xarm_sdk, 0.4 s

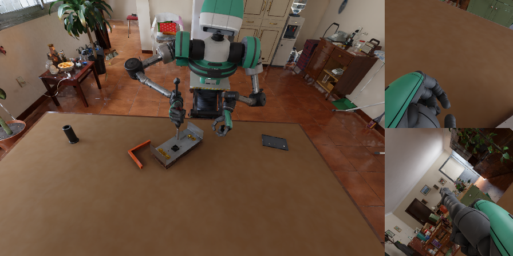R 591 -152 1057, 67 73 9, 72 -68 13, 0, tips 65 95 80, 21 36 68, 5 32 57, -12 29 53, -27 35 67. L 493 -11 877, 27 -69 -67, -81 -53 22, 2, tips 17 -34 106, 18 -59 107, 6 -43 74, -10 -40 66, -21 -39 60. Base. Camera 1157 -175 1515, -74 5 -68, 1 100 7
right.set_servo_cartesian([590.6, -152.2, 1057.2, 55.5, -81.2, 171.7])
right.set_gripper_position(0)
right.move_thumb(65.4, 94.6, 79.7)
right.move_index(21.3, 35.7, 67.7)
right.move_middle(5.4, 31.5, 57.4)
right.move_ring(-11.5, 29.0, 53.0)
right.move_little(-27.3, 34.9, 66.5)
left.set_servo_cartesian([493.3, -10.7, 877.4, 161.5, -44.9, -43.4])
left.set_gripper_position(20)
left.move_thumb(17.3, -34.1, 106.4)
left.move_index(18.3, -59.4, 107.5)
left.move_middle(6.4, -43.2, 74.2)
left.move_ring(-9.7, -40.0, 66.1)
left.move_little(-21.4, -38.8, 59.8)
base.move(0.0, 0.0, 0.0)

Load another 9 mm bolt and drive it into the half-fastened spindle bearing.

right.set_servo_cartesian([567.1, -84.9, 1082.1, 57.5, -80.9, 171.9])
right.move_thumb(64.0, 95.3, 79.7)
right.move_index(21.6, 37.3, 63.9)
right.move_middle(5.2, 34.9, 56.8)
right.move_ring(-11.9, 31.0, 49.8)
right.move_little(-27.0, 36.4, 63.1)
left.set_servo_cartesian([481.0, 86.6, 879.1, 157.2, -39.9, -35.5])
left.set_gripper_position(19)
left.move_thumb(17.4, -33.9, 106.4)
left.move_middle(6.4, -43.2, 74.3)
left.move_ring(-9.7, -40.0, 65.7)
left.move_little(-21.3, -38.7, 59.8)
base.move(0.0, -0.1, 0.0)
